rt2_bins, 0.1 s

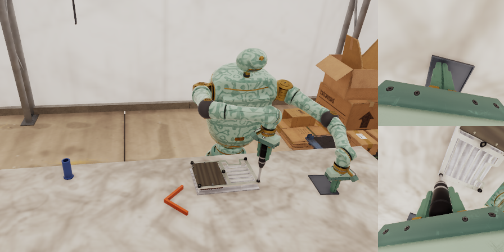R 574 -42 195, 0 0 -100, -82 -57 0, 34. L 647 324 15, 0 0 -100, -6 -100 0, 2. Base. Camera 1696 -625 1013, -86 17 -49, 17 98 4

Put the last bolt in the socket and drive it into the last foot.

0 128 128 130 128 128 128 255 128 128 131 128 128 129 255 128 128 128
